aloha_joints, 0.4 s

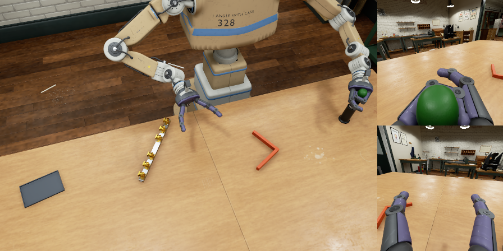R joints 34 66 -74 128 46 -33 134, 498 -301 195, 98 17 -8, 17 -98 0, 126, tips 0 -75 146, 0 74 147. L joints 30 53 -35 86 -8 11 145, 600 323 165, 86 -50 -8, -51 -86 -3, 0, tips 0 2 139, 0 17 61. Torso joints 429. Base. Camera 1154 -553 1131, -56 17 -81, 29 96 1
[0.522, 0.923, -0.612, 1.506, -0.140, 0.184, 2.523, 0.00, 0.000, 0.002, 0.139, 0.000, 0.017, 0.061, 0.595, 1.156, -1.295, 2.228, 0.797, -0.580, 2.340, 1.00, 0.000, -0.075, 0.146, 0.000, 0.074, 0.147, 0.429, 0.000, 0.000, 0.000]

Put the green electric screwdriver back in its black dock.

[0.545, 0.938, -0.620, 1.516, -0.184, 0.155, 2.535, 0.00, 0.000, -0.003, 0.138, -0.004, -0.012, 0.022, 0.597, 1.156, -1.295, 2.228, 0.796, -0.581, 2.342, 1.00, 0.000, -0.075, 0.146, 0.000, 0.074, 0.146, 0.429, 0.000, 0.000, 0.000]
